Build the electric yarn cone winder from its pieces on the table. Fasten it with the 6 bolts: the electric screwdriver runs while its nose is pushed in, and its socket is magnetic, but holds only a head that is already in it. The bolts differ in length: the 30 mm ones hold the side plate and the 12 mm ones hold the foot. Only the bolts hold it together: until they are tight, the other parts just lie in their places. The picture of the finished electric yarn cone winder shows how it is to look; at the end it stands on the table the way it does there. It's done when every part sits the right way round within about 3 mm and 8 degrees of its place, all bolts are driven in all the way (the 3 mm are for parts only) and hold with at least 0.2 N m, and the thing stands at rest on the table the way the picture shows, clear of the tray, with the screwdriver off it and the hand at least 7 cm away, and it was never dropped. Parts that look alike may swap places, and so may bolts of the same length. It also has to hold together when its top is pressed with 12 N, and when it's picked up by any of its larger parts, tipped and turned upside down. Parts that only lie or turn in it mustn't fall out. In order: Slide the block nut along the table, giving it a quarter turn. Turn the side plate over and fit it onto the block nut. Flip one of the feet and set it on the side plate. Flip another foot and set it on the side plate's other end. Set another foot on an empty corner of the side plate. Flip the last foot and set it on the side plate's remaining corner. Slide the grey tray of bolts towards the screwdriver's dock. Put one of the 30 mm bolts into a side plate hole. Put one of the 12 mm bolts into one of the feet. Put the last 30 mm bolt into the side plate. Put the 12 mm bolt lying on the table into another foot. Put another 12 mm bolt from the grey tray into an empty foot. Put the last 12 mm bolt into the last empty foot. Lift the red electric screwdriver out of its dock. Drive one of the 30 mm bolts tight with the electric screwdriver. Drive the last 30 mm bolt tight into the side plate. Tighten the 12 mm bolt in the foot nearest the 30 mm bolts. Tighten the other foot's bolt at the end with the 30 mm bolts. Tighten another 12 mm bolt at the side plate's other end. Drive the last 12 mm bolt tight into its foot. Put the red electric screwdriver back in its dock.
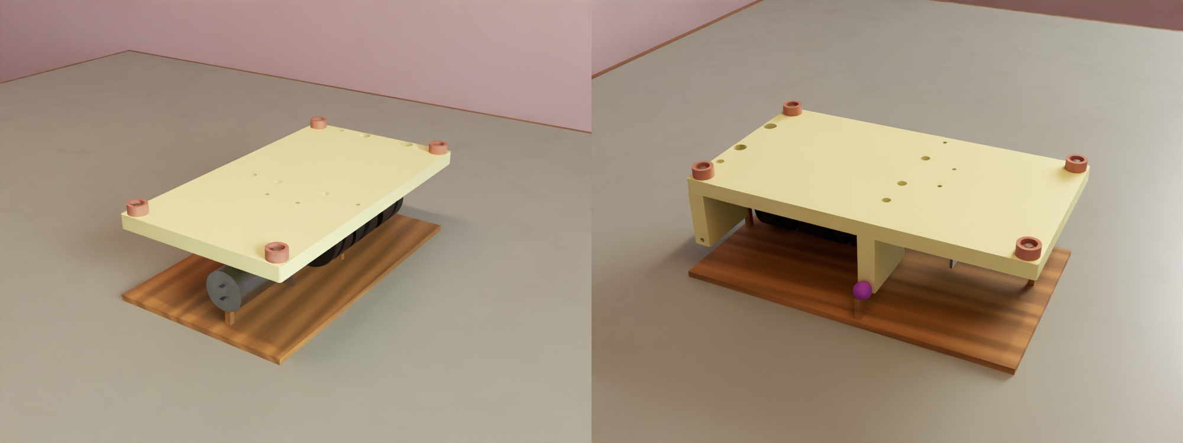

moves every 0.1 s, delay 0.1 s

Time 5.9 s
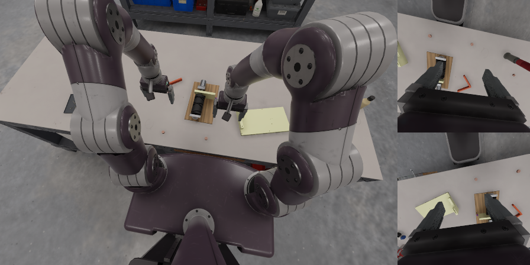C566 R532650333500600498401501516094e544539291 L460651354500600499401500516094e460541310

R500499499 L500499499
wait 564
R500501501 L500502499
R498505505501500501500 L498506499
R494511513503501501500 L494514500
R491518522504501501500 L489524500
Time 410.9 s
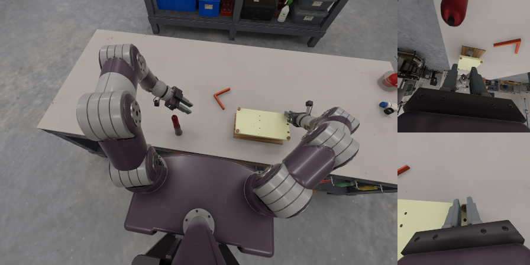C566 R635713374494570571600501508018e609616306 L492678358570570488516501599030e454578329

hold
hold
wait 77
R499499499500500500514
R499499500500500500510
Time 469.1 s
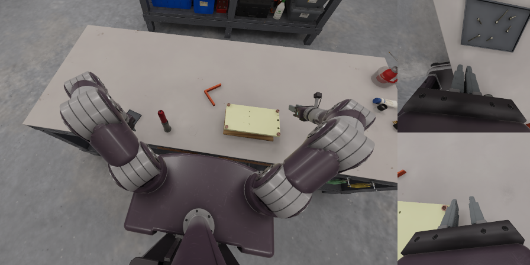C566 R634697374493571571600501508028e606602304 L405719346500600500546500589008e421598324

L497499501498463500500
L496500502497455500500
L495500502497451501500
L495499502497450501500
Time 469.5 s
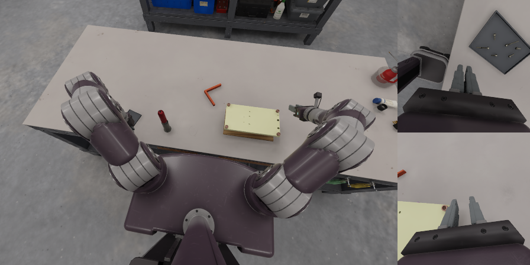C566 R634697374493571571600501508028e606602304 L404719347501600496492504600008e421599325

L496499502498450502500
L496499502498450502500
L495499503497450503500
L496499502497450503500
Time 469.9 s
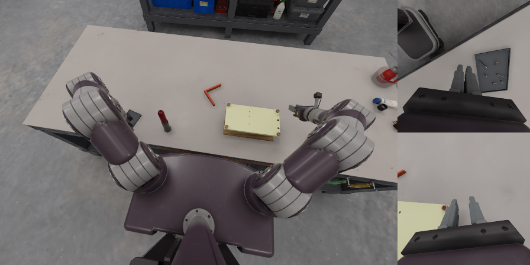C566 R634697374493571571600501508028e606602304 L402719349501600493428506569008e420600326

L496499502497450503500
L496499502497450504500
L496499502497450504500
L496499502497451505500
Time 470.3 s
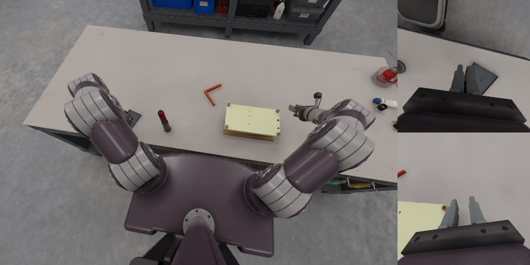C566 R634697374493571571600501508028e606602303 L400719350502599489400502502008e420602327

L495499503497451505500
L495499503497450506500
L496499502497450506500
L496499502497450507500
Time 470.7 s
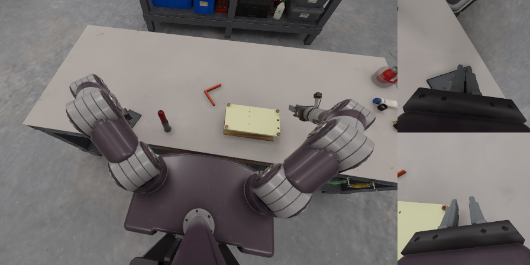C566 R634697374493571571600501508028e606602303 L398719351503599486424493435008e419604328

L496499502497451507500e501508500
L496500502496451507500
L496499502496451508500
L495498503497451509500
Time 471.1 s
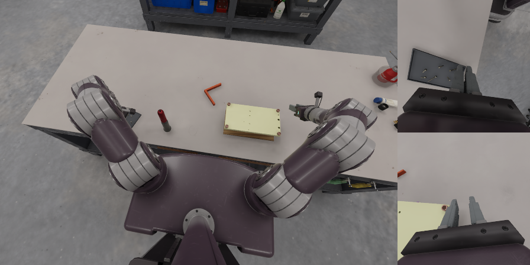C566 R634696374493571571600501508028e606601303 L396718352504598482487483402008e419606328

L496499502497451509500
L496499502497450509500
L496499502496451510500
L495500502496451510500
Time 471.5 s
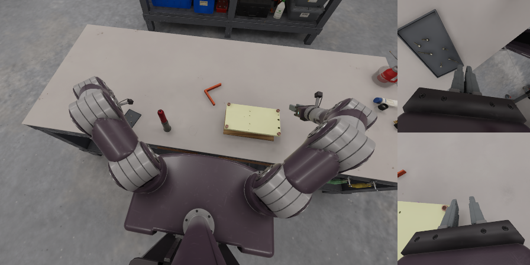C566 R634696374493571571600501508028e606601303 L395717354504598479557481420008e418608329

L495499503496451511500
L496499502496452512500e497503506
L496500502496453512500
L496504502497460510500
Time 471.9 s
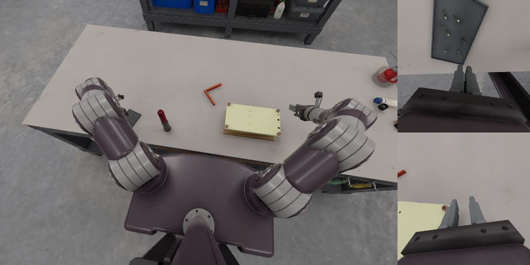C566 R634696374493571571600501508028e606601303 L393718355504597475597490478008e418611330

L498511501498473507500
L499516500499485504500
L499516500500494502500e499514503
L500512499
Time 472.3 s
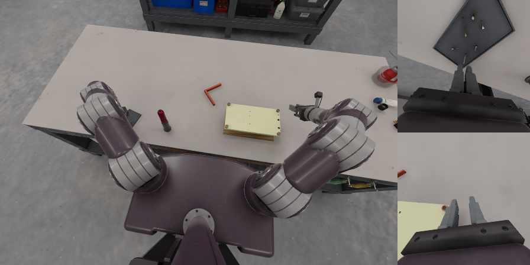C566 R634695374493570571600501508028e606601303 L392723356504596474599499514008e417617332

hold
hold
hold
hold
hold
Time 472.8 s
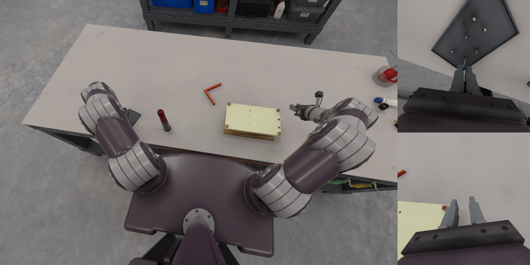C566 R634695374493571571600501508028e606600303 L392724356504596474599500514008e417618332

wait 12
L500501499
L500503499
L500504499
L500504499
L500504499
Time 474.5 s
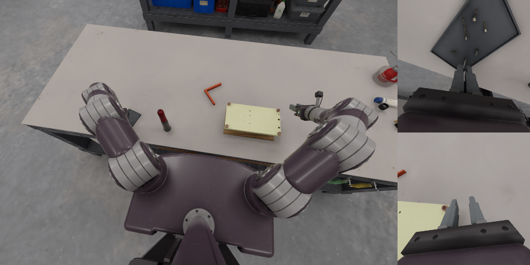C566 R634695374493571571600501508028e606600303 L392726356504596474599500514008e417620332

L500504499
L500505499
L500505498
L500504499
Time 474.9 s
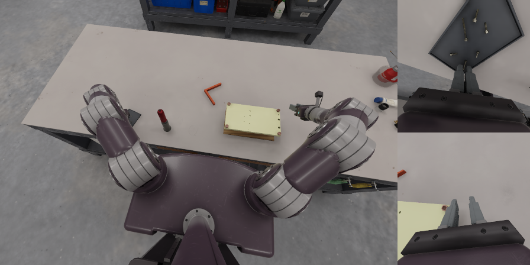C566 R634695374493571571600501508028e606600303 L392728356504596474599499514008e417621332

L500503499
L500502499
L500501499
L500501499e498500502
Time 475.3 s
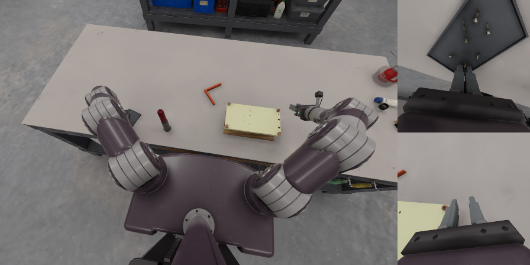C566 R634695374493571571600501508028e606600303 L392729355504596474599499514008e417623332

L500499499
hold
hold
hold
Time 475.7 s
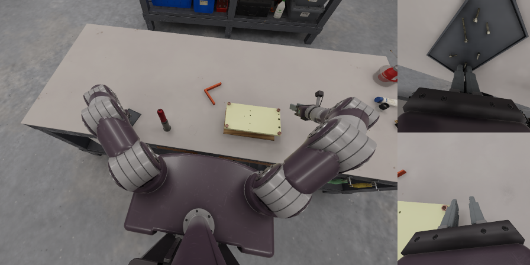C566 R634694374493571571600501508028e606600303 L392729355504596474599500514008e416622332

hold
hold
L500499499500499500492
hold
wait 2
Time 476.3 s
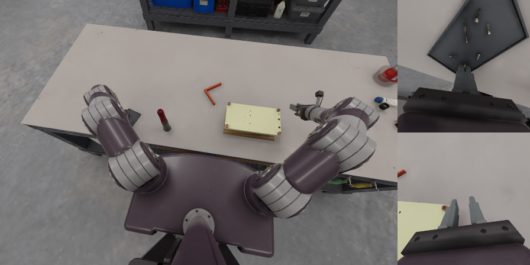C566 R634694374493571571600501508028e606600303 L392729355504596474599500515002e416622332

hold
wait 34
L500496500
L500490500
L503479499500501499500
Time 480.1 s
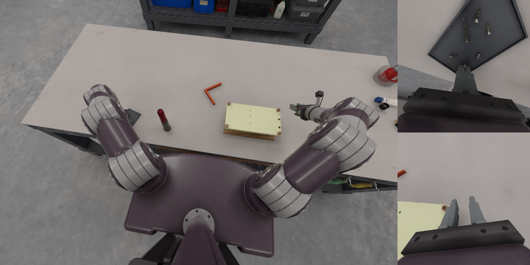C566 R634694374493571571600501508028e606600303 L392728355504596474599500515002e416621332

L507466499501503498500
L516455499501507496500
L527450500501511493500
L534445499501514491500
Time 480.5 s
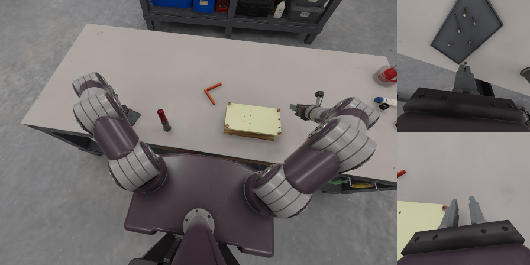C566 R635694374493571571600501508028e606600303 L397713356506597476600496508002e418607332

L538440499502516489500
R496499499500498499500 L539438499502516489500
R490498498499494496500 L539438500502516489500
R478498496498487492503 L539443500502516489500e520452492
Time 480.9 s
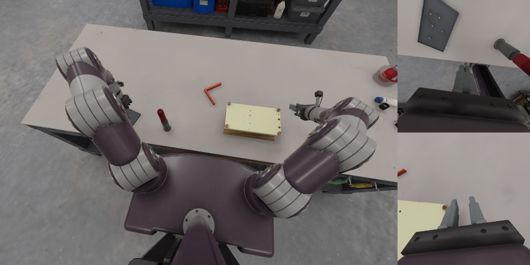C566 R633694374493571570599500511028e606599303 L412689356513597478597484484002e425583330

R464497495497478488500 L539450500503516489500
R453498495497472485494 L538461500504516489500
R447499494498468483500 L539471499504516489500
R445497493499466483500 L538478500505516490500
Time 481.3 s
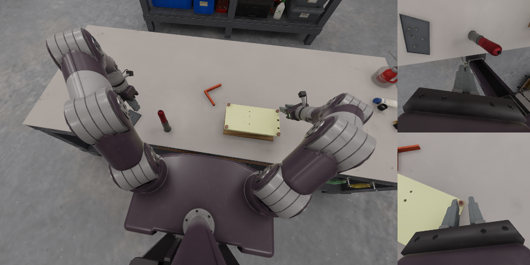C566 R617696372485575564589483542025e600597305 L428672356521595479588472461002e434567326

R445496492499465485500 L538485500505516490500
R446496492500465486496 L538490500506516490500
R446496493501465487500 L538493500506516490500
R446496493502464488500 L538494500507516490500
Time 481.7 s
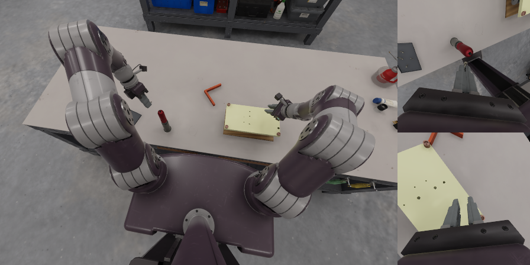C566 R595695369473580553552465578021e590591307 L444667357529594481572466440002e441562323

R446496492503464489500 L538494499507516491500
R446496492504464490496 L538495499507515491500
R447496492505463491500 L538498500507515491500
R446495491506463492500 L538502501508515491500
